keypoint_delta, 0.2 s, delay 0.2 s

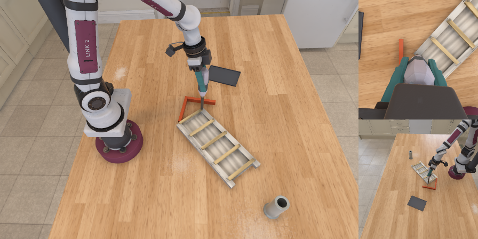R 55 564 537, 22 97 -7, -29 -1 -96, 33. Camera 1489, -5 82 57, 100 6 0

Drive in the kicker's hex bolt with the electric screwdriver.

R516499479482500508488505528
